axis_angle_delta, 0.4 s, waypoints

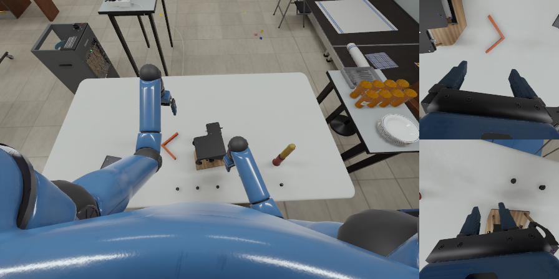R 380 -84 150, -5 -2 -100, -51 86 1, 42. L 578 271 306, 1 1 -100, 0 100 1, 94. Base. Camera 94 6 977, 46 4 -89, 9 -100 0

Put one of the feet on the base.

right position: -7.4 6.2 -8.0; rotation: 0.10 -0.22 0.97 12.8; gripper: 4.5
left position: 0.0 0.0 0.0
base: 0.0 0.0 0.0
